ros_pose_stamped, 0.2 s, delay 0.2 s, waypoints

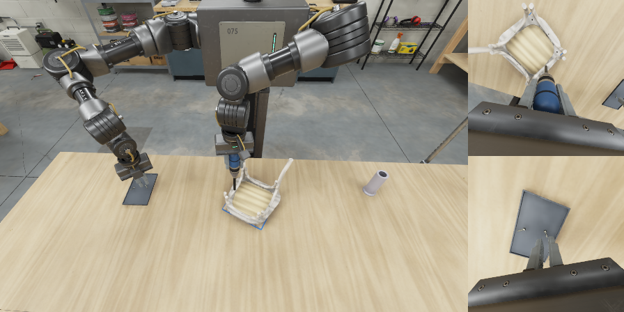R 449 -403 45, 0 0 -100, -57 82 0, 11. L 460 -47 180, 0 -1 -100, 15 -99 1, 35. Base. Camera 910 -15 713, -67 -5 -74, -5 100 -2
right_pose: {position: {x: 0.4492, y: -0.4025, z: 0.0449}, orientation: {x: 0.296, y: -0.955, z: -0.001, w: 0.001}}
right_gripper: {position: 0.0112}
left_pose: {position: {x: 0.4600, y: -0.0466, z: 0.1795}, orientation: {x: 0.997, y: 0.074, z: -0.002, w: 0.005}}
left_gripper: {position: 0.0352}
base: {forward: 0.0000, left: 0.0000, turn_left: 0.000}

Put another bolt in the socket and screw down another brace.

right_pose: {position: {x: 0.4498, y: -0.4025, z: 0.0446}, orientation: {x: 0.299, y: -0.954, z: 0.000, w: -0.001}}
left_pose: {position: {x: 0.4582, y: -0.0455, z: 0.2142}, orientation: {x: 0.997, y: 0.072, z: -0.002, w: 0.004}}
left_gripper: {position: 0.0002}
base: {forward: 0.0000, left: -0.0001, turn_left: 0.001}
